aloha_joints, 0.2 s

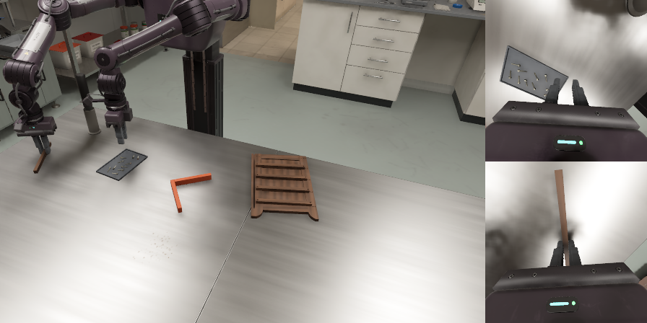R joints 84 25 -114 47 -66 13 -93, 613 -278 774, -1 -1 -100, 49 -87 0, 9. L joints 96 -2 -120 75 -62 12 -84, 496 -35 815, 1 0 -100, -95 -31 -1, 24. Torso joints 704. Base. Camera 1313 673 1490, -76 -24 -60, -33 94 4
[1.669, -0.027, -2.091, 1.304, -1.080, 0.205, -1.464, 0.22, 1.462, 0.430, -1.983, 0.818, -1.156, 0.229, -1.627, 0.08, 0.704, 0.000, 0.000, 0.000]

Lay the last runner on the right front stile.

[1.669, -0.027, -2.091, 1.305, -1.080, 0.205, -1.463, 0.22, 1.471, 0.434, -1.982, 0.827, -1.165, 0.229, -1.626, 0.00, 0.704, 0.000, 0.000, 0.000]
